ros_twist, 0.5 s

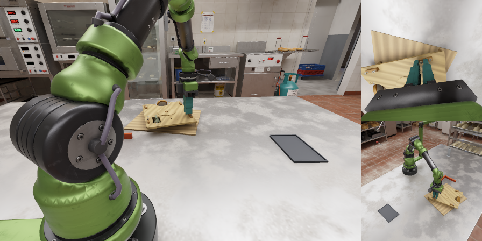R 465 -170 59, 0 0 -100, -98 -20 0, 11. Camera -174 -122 314, 90 -2 -43, -3 -100 -1

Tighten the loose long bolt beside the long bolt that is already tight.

twist: {linear: {x: -0.003, y: -0.001, z: 0.000}, angular: {x: 0.00, y: 0.01, z: 0.84}}
gripper: {position: 0.011}
